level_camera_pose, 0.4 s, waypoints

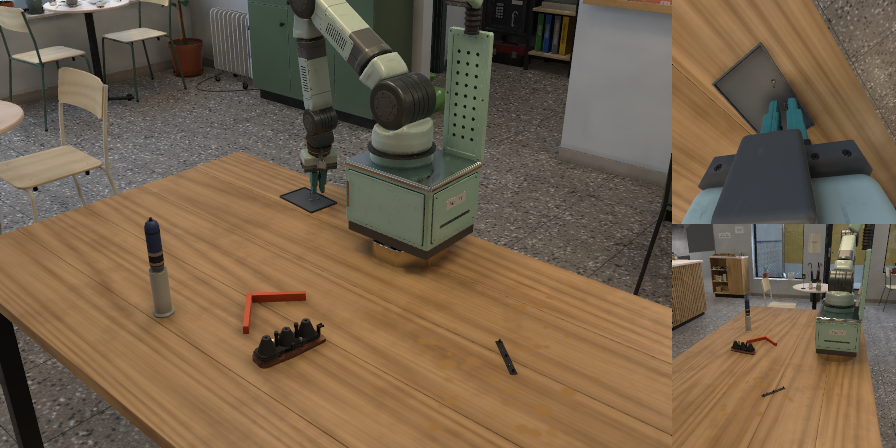R -65 844 1925, -6 98 20, 96 0 29, 13. Camera 883, -1 45 89, 100 1 0
R484711731494598520596500529013

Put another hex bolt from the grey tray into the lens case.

R484714730481579558595500531013
